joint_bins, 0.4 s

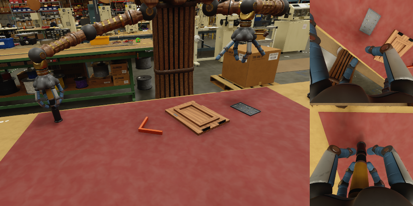R joints 86 76 -90 56 79 -82 -73, 498 -902 121, 0 0 -100, 71 71 0, 52, tips 0 -35 179, 36 0 179, 0 36 179, -36 0 179. L joints 57 87 -88 124 88 -94 -113, 565 231 296, 0 0 -100, 100 0 0, 40, tips 0 30 179, 146 0 158, 0 -30 179, -146 0 157. Torso joints 361. Base. Camera 1594 -454 589, -89 13 -44, 17 98 -5

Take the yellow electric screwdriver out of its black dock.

128 128 128 128 128 128 128 48 128 132 128 124 128 128 128 124 128 133 128 128 128 128 128 128 128 128 128 53 128 128 128 128 128 128 128 128 128 128 128 128 128 128 128 128
